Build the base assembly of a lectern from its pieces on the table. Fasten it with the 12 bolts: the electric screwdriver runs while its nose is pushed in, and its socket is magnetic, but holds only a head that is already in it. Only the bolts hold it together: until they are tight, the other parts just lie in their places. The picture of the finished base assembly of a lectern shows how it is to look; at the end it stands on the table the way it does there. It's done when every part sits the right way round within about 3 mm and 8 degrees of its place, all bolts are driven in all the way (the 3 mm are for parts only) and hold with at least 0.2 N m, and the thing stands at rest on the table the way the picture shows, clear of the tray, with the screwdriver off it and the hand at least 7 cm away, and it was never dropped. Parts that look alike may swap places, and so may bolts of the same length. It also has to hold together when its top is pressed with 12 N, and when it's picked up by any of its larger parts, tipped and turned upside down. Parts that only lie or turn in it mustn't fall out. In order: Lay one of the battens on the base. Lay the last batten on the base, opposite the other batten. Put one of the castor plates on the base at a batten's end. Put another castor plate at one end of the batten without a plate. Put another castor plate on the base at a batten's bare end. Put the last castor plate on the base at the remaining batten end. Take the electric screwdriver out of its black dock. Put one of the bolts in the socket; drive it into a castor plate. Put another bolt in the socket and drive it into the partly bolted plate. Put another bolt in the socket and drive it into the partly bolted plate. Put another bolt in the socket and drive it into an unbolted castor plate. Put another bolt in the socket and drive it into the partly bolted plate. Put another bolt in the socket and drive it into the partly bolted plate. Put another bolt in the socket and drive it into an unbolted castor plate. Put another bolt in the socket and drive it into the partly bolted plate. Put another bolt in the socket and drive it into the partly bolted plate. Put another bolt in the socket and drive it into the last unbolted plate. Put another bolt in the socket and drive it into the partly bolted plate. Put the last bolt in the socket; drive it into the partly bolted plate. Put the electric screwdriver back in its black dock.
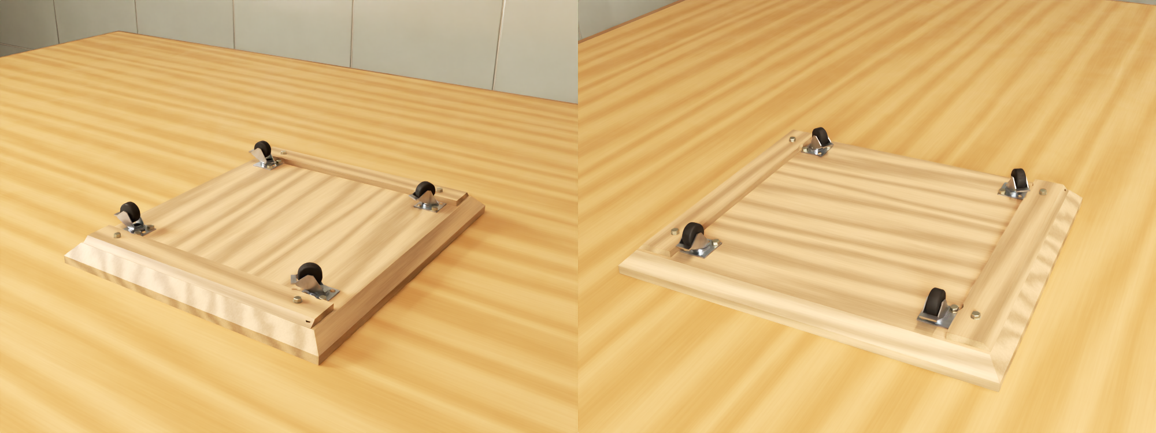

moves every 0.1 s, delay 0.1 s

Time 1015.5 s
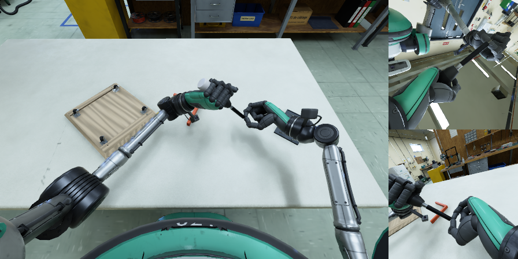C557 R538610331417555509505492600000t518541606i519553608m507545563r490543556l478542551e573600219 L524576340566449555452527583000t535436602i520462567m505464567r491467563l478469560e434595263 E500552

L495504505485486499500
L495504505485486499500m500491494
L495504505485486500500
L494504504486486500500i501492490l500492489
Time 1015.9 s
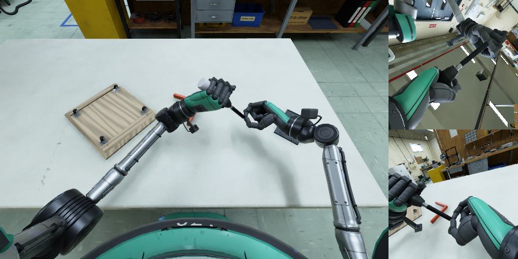C557 R538610331417555509505492600000t518541606i519553608m507545563r490543556l478542551e573600220 L522578343553462576437542565000t535436602i520462567m505464567r491467563l478469560e433599253 E500552

L494505503486486500500
L494505503486486500500r498491493
L495505503486486499500
L495505502486486500500
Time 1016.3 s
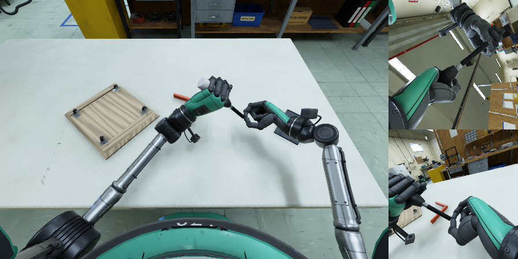C557 R538610331417555509505492600000t518541606i519553608m507545563r490543556l478542551e573600220 L519581346536479591426553542000t535436602i520462567m505464567r491467563l478469560e434602243 E500552

L495504501487488500500
L497502500492492500500
hold
L500500500
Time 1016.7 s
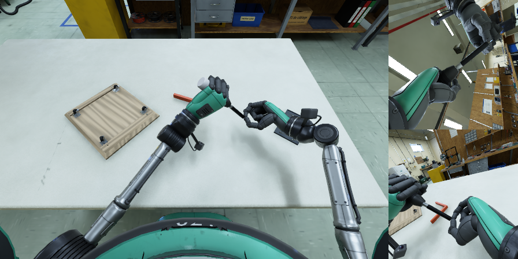C557 R538610331417555509505492600000t518541606i519553608m507545563r490543556l478542551e573600220 L517583346523493597421557523000t535436602i520462567m505464567r490467563l478469560e437603237 E500552

Lr499491493
hold
Li500492489
Rt501505497i500497498
Rt501504497
Ri500498499 Lm500492493
Rt501503498m500500501r500500501l500500501
Rm500500502r500500502l500499501
Ri500499499l501499502
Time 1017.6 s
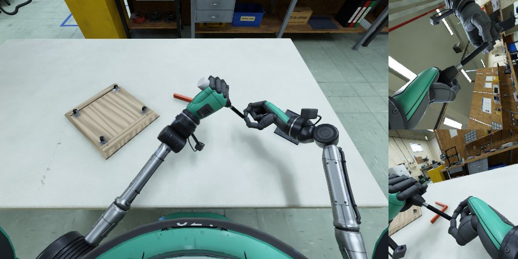C557 R538610331417555509505492600000t518541606i519553608m507544564r490542557l478541552e573600220 L517583346523493597422558523000t535436602i520462567m506464567r491467563l478469560e437603237 E500552

Rt501502498m500500502r500499502
Rm500500502 Ll500492488
Rt501502499r500499501l500500501
Rm499500502r500500501 L499498499
L498497499
L497497500
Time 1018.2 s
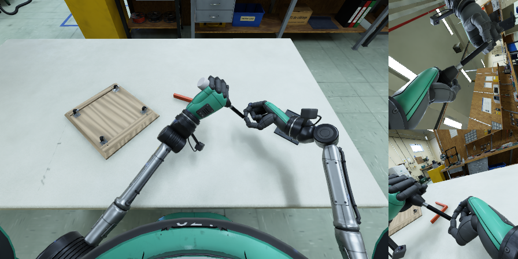C557 R538610331417555509505492600000t518541606i519554608m506544567r490542560l478541554e573600220 L516583346523493597421558523000t535436602i520462567m506464567r491467563l478469560e437603237 E500552

L496496500501501500500
Rl501500501 L497493499504505500500m500491494
L498491499508508500500
L498491499509510500500i501492489
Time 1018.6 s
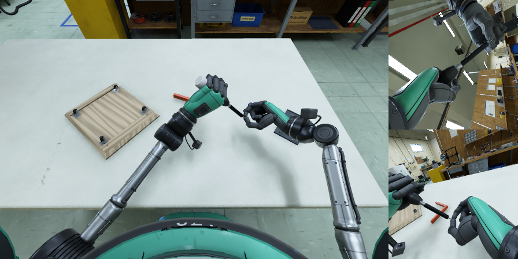C557 R538610331417555509505492600000t518541605i519554608m506544567r490542560l479541555e573600220 L515580346529486595423556531000t535436602i520462567m506464567r491467563l478469560e434602240 E500552

L499492498508509500500
R500500500t499500500i500498499 L500495499505505500500
L500498500
L500499499499499500500
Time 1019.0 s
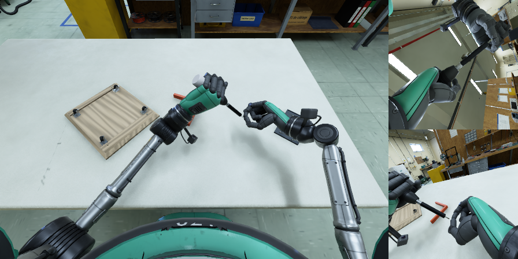C557 R538610331417555509505492600000t518541605i519553607m506544567r490542560l479541555e573600220 L515578345536478591426553542000t535436602i520462567m506464567r491467563l478469560e431601244 E500552

L500500499498499500500
Ll501492489
hold
Li500492489r499491493
hold
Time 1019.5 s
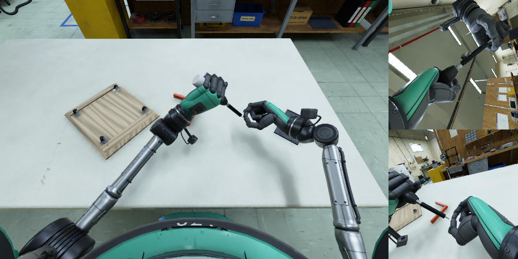C557 R538610331417555509505492600000t518541605i519553607m506544567r490542560l479541555e573600220 L515578345536479591426554541000t535436602i520462567m505464567r491467563l478469560e431601243 E500552

Lm499492494
hold
hold
hold
hold
hold
hold
hold
Ll500492489
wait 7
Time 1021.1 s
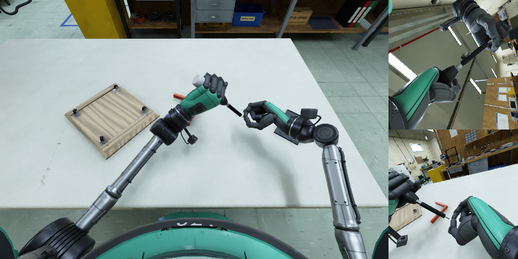C557 R538610331417555509505492600000t518541605i519553607m506544567r490542560l479541555e573600220 L515578345536479591426554541000t535436602i520462567m505464567r491467563l478469560e431601243 E500552

hold
Lm500492494
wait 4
L498497500
R501500500 L495495500
R502501499 L492491500
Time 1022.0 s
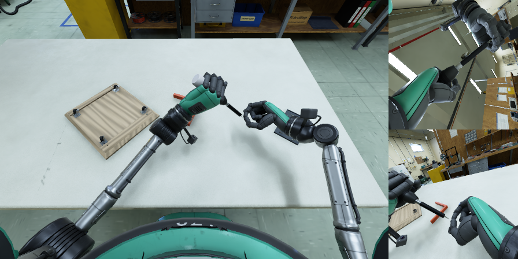C557 R538610331417555509505492600000t518541605i519553607m506544567r490542560l479541555e573600220 L514577345536479591426554541000t535436602i520462567m505464567r491467563l478469560e430601243 E500552

R503502499 L489489500
R503502500 L479491502499499502500
R504502500 L468494503498497504500
R507504500499501498500 L458498505498495506500
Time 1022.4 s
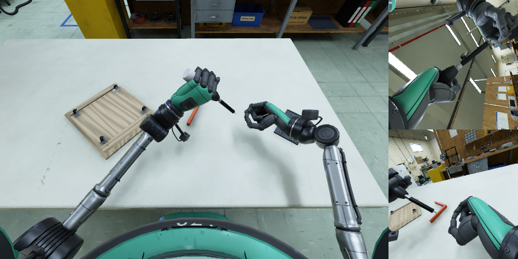C557 R540611331417555509505492600000t518541605i519553607m506544567r490542560l479541555e573600219 L505574346534482592424552539000t535436602i520462567m505464567r491467563l478469560e422600243 E500552

R510506499498503496500r500500501 L452501507498493508500
R514506498498505494500i500499500m500500502l500499501 L450503509497493508500
R516505497498505492500t500498500i500502500r500498503l500500502 L451502510497493508500
R516505498497505491500t500496501i500503501m500501504r500499504l500500502 L452503509497493508500
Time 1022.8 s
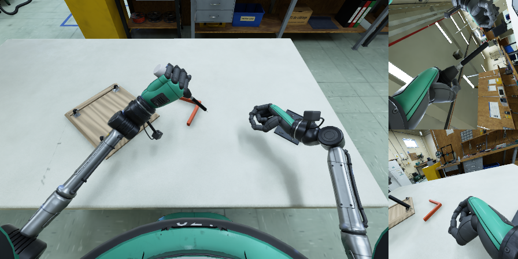C557 R546614330422562512511495599000t518541605i519553608m506544569r490541561l479540556e575599217 L484575350527488596415543529000t535436602i520462567m505464567r491467563l478469560e407594239 E500552

R516506499497506492500r500499505l500500502 L452504509497492508500
R516506499497506492500t500497501i500502500m500500502r500500502 L451504508497492508500
R516506498497506491500i499502500m500500502r500500502l500500502 L450503508497493509500
R516506497496506491500l500500501 L450503509497493509500
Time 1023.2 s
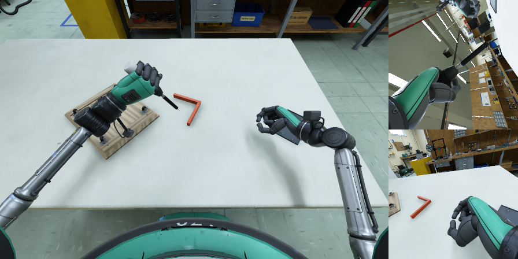C557 R553617330432572515519497598000t518537606i519557608m506545572r490540566l479540558e577598215 L462577354518495598407533519000t535436602i520462567m505464567r491467563l478469560e395585235 E500552

R516506498496505492500t500498500l500499501 L451503510497492508500
R516505499497505492500i500501500m500499501l500499501 L451504510497492508500
R516505498497506492500i500501500 L450503510497493508500
R516505498497506491500m500499501 L451504508497493508500
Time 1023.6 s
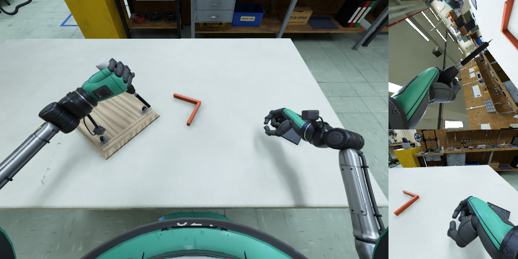C557 R560620329442580516527500596000t518536606i518558608m506544573r490540566l478539559e578597214 L440579358508500600403521508000t535436602i520462567m505464567r491467563l478469560e386577233 E500552

R516506499497506491500t500499500i500502500 L451506508497492508500
R516506499497505492500i500501500 L451506509497492509500
R516506499497505492500 L451504510497493509500
R516506499497506491500 L451505510497493508500
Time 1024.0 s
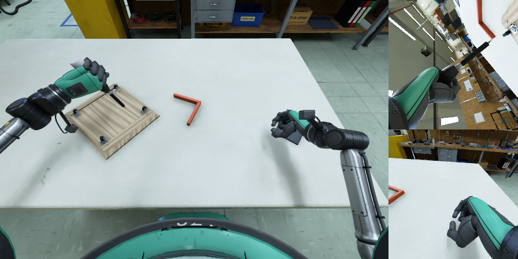C557 R568623329454587517535500594001t518535606i518559608m506543574r490540566l478539559e578597214 L418582362497504600400509497000t535436602i520462567m505464567r491467563l478469560e380569232 E500552

R515505499497506491500 L451506510497492508500
R515506499497506492500 L451506509496492508500
R516506499496506492500 L451504509496493508500
R516507499496506491500 L451504509497493508500
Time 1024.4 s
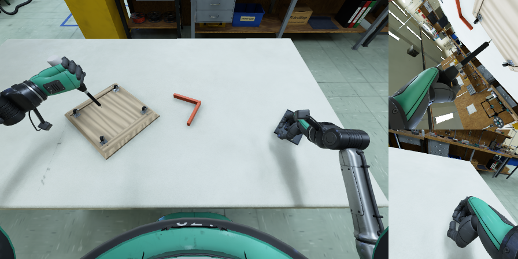C557 R575625328467593516543500590001t518535606i518559608m506543574r490540566l478539559e578598215 L397585366486507599401496486000t535436602i520462567m505464567r491467563l478469560e377563233 E500552

R516506499497505491500 L452505508497492508500
R515506499497505492500 L455507507497493508500
R516506499497506492500 L461509507497494507500
R516507499497506491500 L476513505498496504500
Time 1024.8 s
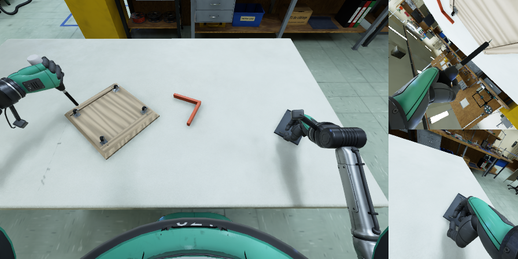C557 R583628328480597514551498586001t518535606i518559608m506543574r490540566l478539559e578598216 L377588370475508597404484477000t535436602i520462567m505464567r491467563l478469560e376560237 E500552

R516507499497506491500 L491516502
R516507499497506492500 L499516501
R516506499497505492500 L500512501
R516506499497505492500 L501508500
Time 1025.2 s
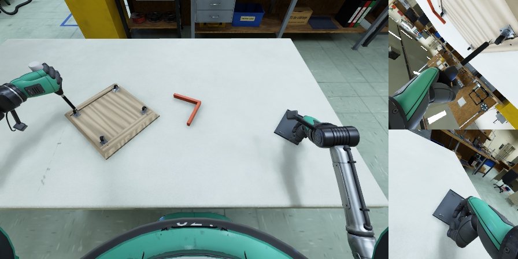C557 R590631328493599511557495582001t518535606i518559608m506543574r490540566l478539559e577599218 L374595370474508596405483476000t535436602i520462567m505464567r491467563l478469560e378564239 E500552

R516506499497506492500 L501506499
R513506499497505493500 L501505499m500492494
R509504499498503495500 L500503499
R505502499499502497500 L500501500
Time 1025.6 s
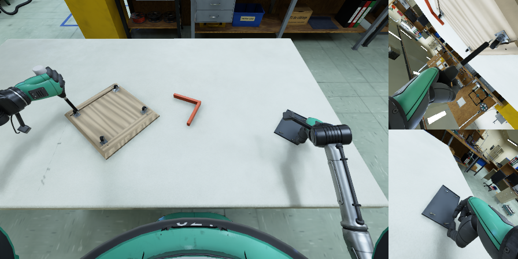C557 R596634327504600507562493578001t518535606i518559608m506543574r490540566l478539559e577599220 L374597370474508596405483475000t535436602i520462567m506464567r491467563l478469560e379566239 E500552

hold
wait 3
Li501493488
hold
hold
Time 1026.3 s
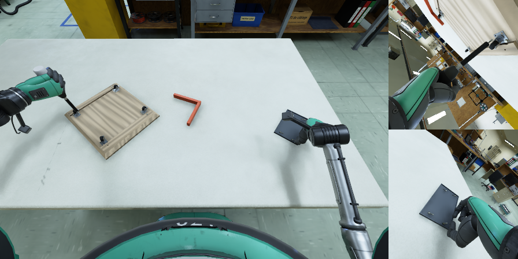C557 R597634327505600506563492577001t518535606i518559608m506543574r490540566l478539559e576599220 L374597370474508596405483475000t535436602i520462567m506464567r491467563l478469560e379566239 E500552

hold
hold
hold
Li500492489
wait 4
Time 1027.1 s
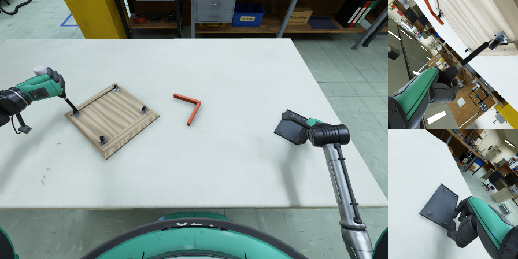C557 R597634327505600506563492577001t518535606i518559608m506543574r490540566l478539559e576599220 L374597370474508596405483475000t535436602i520462567m506464567r491467563l478469560e379566239 E500552

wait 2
L500500498
L501501496
hold
Lm500491494l501492489
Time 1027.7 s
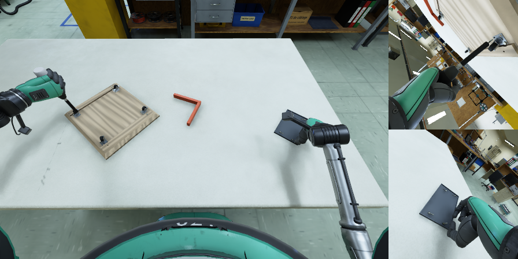C557 R597634327505600506563492577001t518535606i518559608m506543574r490540566l478539559e576599220 L374598369474508596405483475000t535436602i520462567m506464567r491467563l478469560e379566238 E500552

L500500500
L500501500
L500501499
hold
